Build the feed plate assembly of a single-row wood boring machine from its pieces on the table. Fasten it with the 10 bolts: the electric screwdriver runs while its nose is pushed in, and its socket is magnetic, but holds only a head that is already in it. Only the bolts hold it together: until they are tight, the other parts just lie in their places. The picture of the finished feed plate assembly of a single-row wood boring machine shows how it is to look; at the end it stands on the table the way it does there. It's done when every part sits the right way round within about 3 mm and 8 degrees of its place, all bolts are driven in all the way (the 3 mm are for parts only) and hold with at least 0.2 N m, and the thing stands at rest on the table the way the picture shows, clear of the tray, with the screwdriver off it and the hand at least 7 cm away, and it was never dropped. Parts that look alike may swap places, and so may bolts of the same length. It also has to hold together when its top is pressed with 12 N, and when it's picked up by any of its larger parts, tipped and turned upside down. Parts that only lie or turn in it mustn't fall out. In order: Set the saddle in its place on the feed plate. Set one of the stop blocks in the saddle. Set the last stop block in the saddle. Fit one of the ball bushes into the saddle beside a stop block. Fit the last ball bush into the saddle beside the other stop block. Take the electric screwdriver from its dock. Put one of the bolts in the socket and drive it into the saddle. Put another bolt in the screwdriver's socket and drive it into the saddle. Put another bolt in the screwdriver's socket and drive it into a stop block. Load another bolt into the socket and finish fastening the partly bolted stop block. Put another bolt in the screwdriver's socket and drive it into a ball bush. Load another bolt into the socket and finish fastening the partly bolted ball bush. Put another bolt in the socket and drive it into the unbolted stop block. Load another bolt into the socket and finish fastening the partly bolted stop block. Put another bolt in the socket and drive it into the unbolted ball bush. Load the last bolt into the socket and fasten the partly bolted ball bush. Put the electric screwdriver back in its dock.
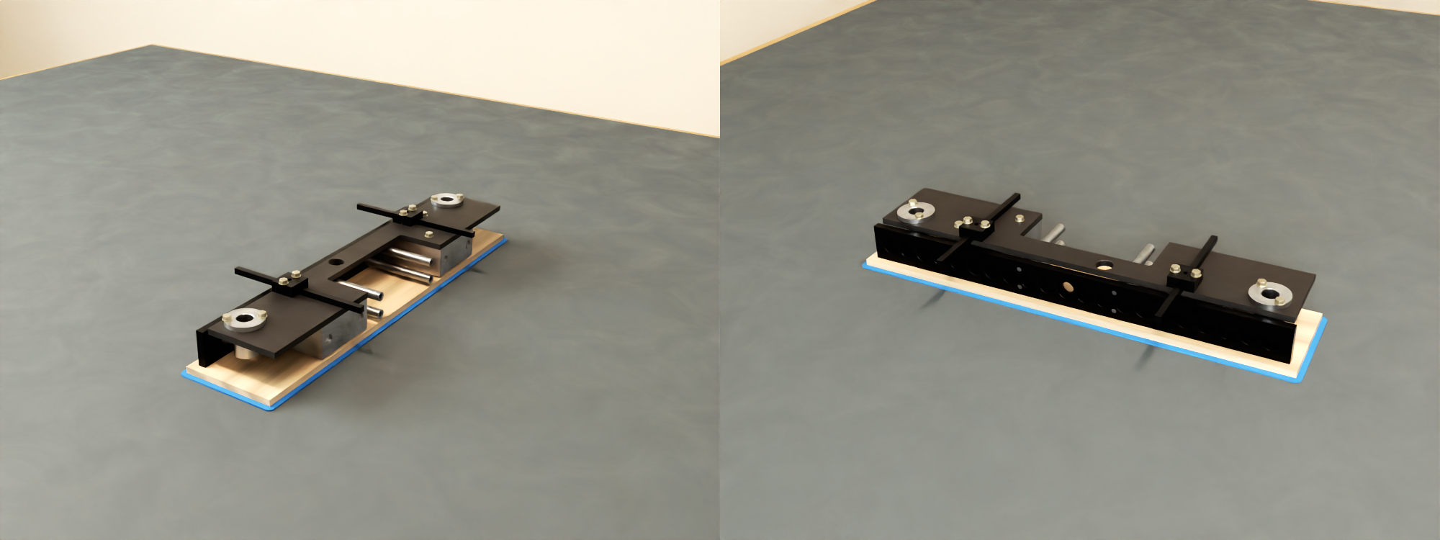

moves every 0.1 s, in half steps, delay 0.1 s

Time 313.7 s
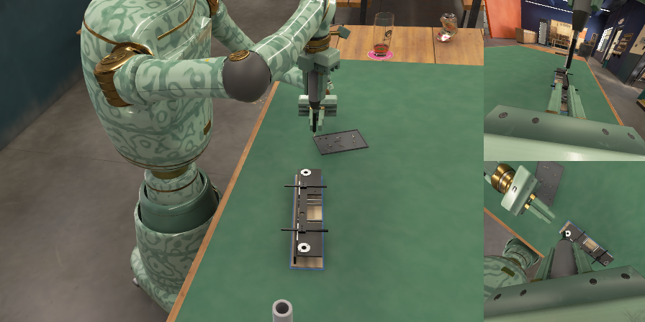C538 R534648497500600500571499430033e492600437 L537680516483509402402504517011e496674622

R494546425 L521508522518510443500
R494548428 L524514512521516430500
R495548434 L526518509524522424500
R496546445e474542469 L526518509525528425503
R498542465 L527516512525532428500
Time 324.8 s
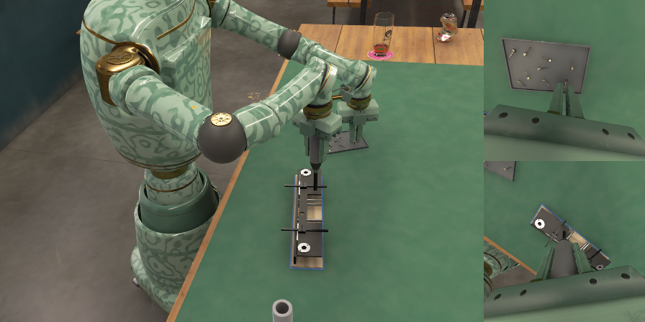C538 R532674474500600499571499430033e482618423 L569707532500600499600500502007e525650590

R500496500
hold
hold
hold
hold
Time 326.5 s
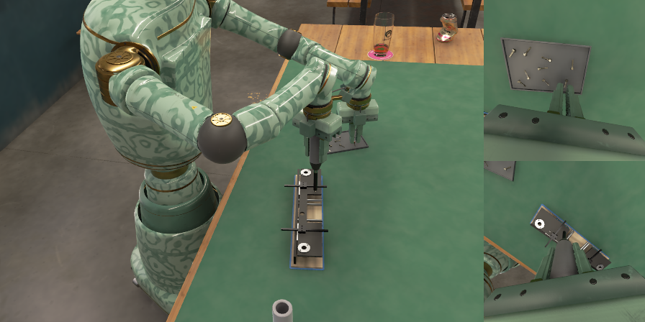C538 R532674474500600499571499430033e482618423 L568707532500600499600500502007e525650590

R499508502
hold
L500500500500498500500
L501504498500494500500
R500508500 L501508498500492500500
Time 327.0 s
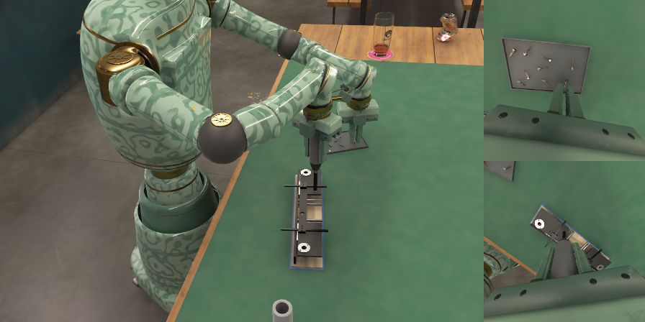C538 R532674474500600499571499430033e482618423 L569707532500600499600500505007e525650590

L500510500
L500510500
L500508500
L500506500
R499508502 L500504500
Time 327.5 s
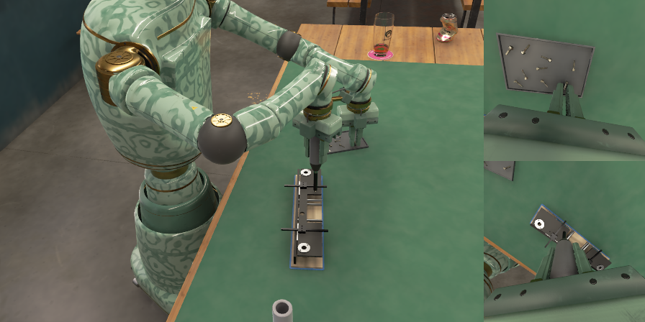C538 R532675474500600499571499430033e482619423 L569710532500600499600500507007e525651589

L500504500
L499504502
L499504502
L500504500
L500500500
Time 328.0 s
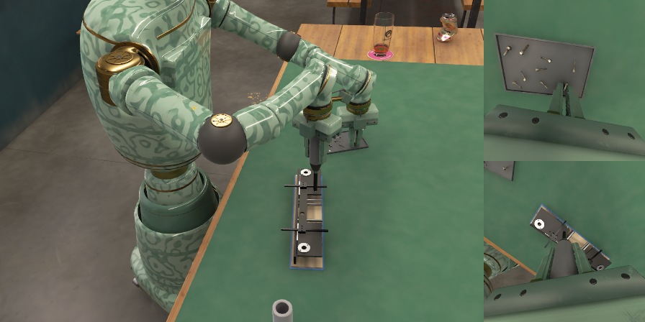C538 R532675474500600499571499430033e482619423 L569711532500600499600500506007e524652589

R500508500
hold
hold
hold
hold
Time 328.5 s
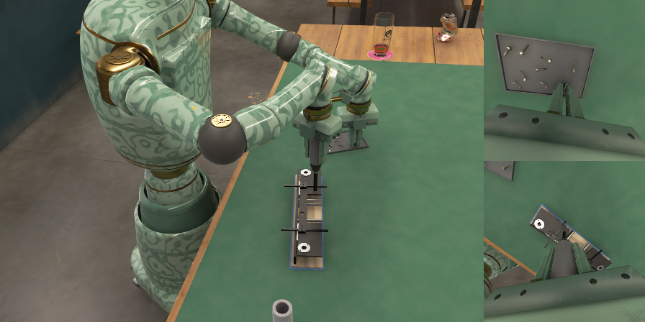C538 R532675474500600499571499430033e482619423 L569711532500600499600500506007e524652589

hold
hold
R499508502 L500500500500500500493
hold
hold
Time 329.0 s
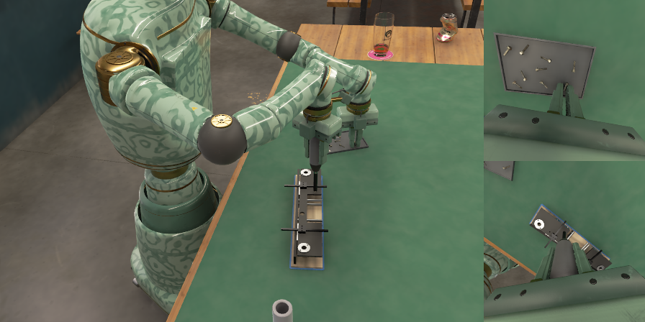C538 R532675474500600499571499430033e482619423 L569711532500600499600500506002e524652589

hold
hold
hold
R500508500
hold
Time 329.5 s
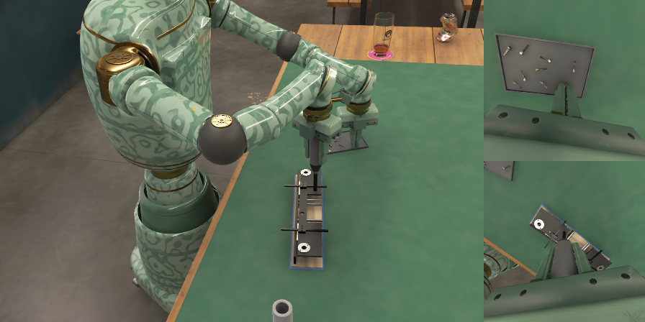C538 R532675474500600499571499430033e482619423 L569711532500600499600500506001e524652589

hold
hold
hold
R499508502
hold
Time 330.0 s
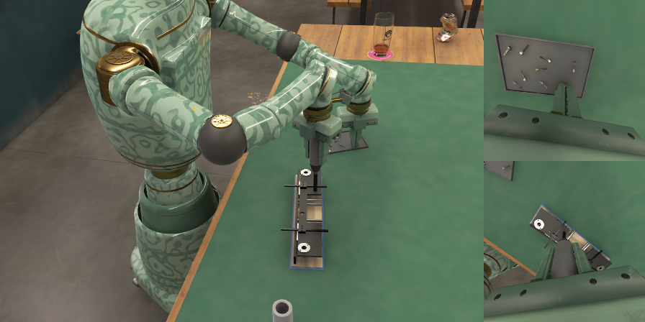C538 R532675474500600499571499430033e482619423 L569711532500600499600500506001e524652589

hold
hold
hold
hold
hold
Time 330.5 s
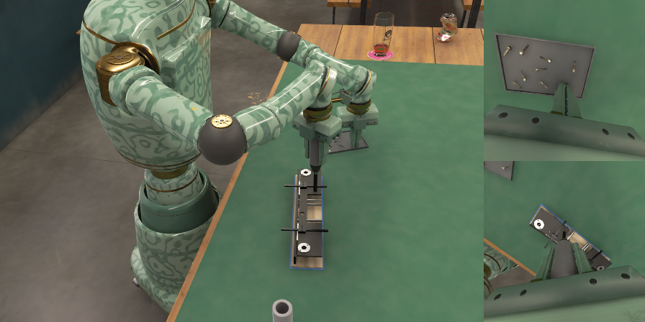C538 R532676474500600499571499430033e482619423 L569711532500600499600500506001e524652589

hold
hold
hold
hold
hold
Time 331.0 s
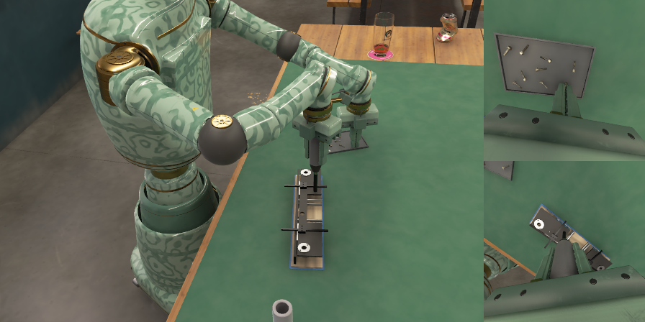C538 R532676474500600499571499430033e482619423 L569711532500600499600500506001e524652589

R500508500
hold
hold
hold
hold
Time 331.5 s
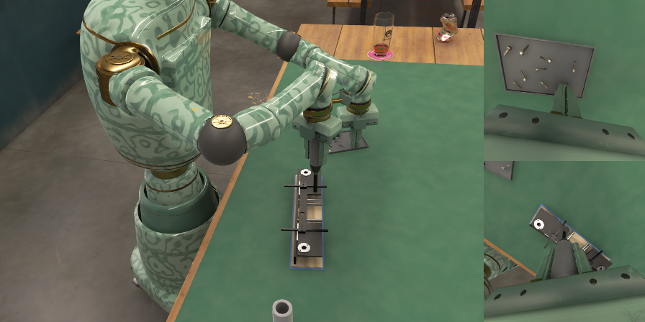C538 R532676474500600499571499430033e482619423 L569711532500600499600500506001e524652589

hold
hold
hold
hold
Re498492499
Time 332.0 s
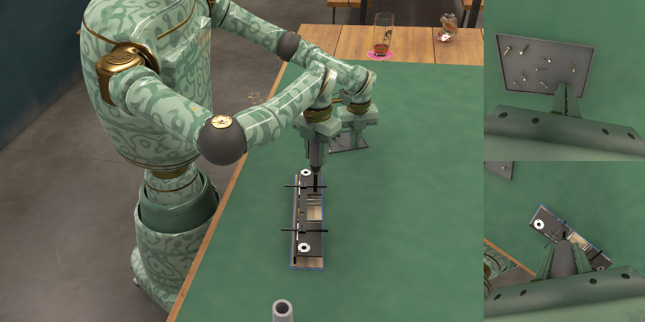C538 R532676474500600499571499430033e482619423 L569711532500600499600500506001e524652589

R499508502
hold
hold
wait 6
R499506502 L500498500
R499500502 L500490500
